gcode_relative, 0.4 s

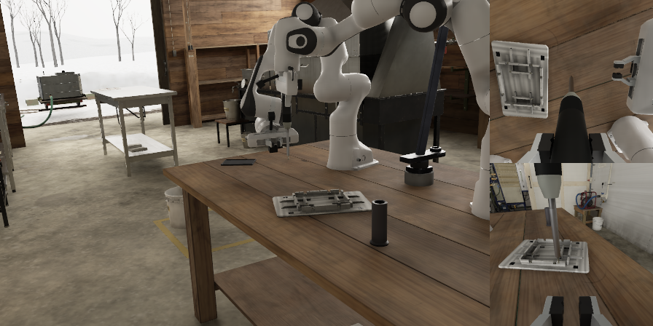R 409 -325 155, 33 93 -14, 94 -33 -1, 14. L 421 -214 324, 5 -2 -100, -34 -94 0, 31. Camera 1281 1201 523, -42 -87 -24, -89 45 -6

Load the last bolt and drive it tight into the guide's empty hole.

T1 G91 G1 X-0.9 Y-14.1 Z16.0
T2 G91 G1 X-10.2 Y80.4 Z-19.6 A0.0 B0.0 C0.0 S0.3
